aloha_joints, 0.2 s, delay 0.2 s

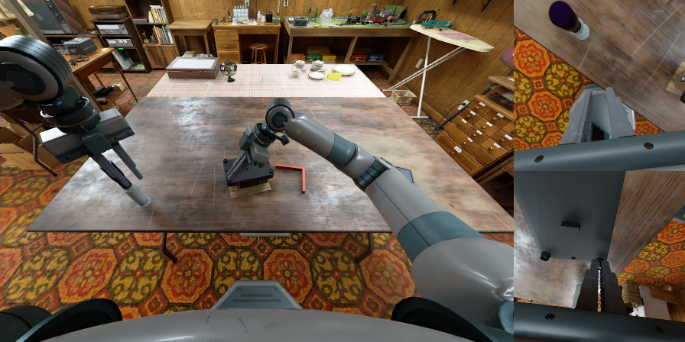R joints 60 19 -58 111 -98 86 159, 501 86 902, -13 56 -82, -98 -21 1, 5. L joints 110 68 -92 135 -73 96 -68, 407 331 1008, 0 0 -100, 70 -71 0, 22. Torso joints 644. Base. Head 0 50. Camera 132 2 1365, 64 0 -77, 0 -100 0
[1.922, 1.192, -1.611, 2.361, -1.279, 1.680, -1.180, 0.17, 1.050, 0.327, -1.008, 1.930, -1.714, 1.497, 2.774, 0.04, 0.644, 0.000, 0.000, 0.000, -0.001, 0.871]

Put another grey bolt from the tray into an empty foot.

[1.922, 1.192, -1.611, 2.361, -1.279, 1.680, -1.180, 0.17, 1.046, 0.328, -1.010, 1.930, -1.718, 1.494, 2.770, 0.00, 0.644, 0.000, 0.000, 0.000, -0.001, 0.873]
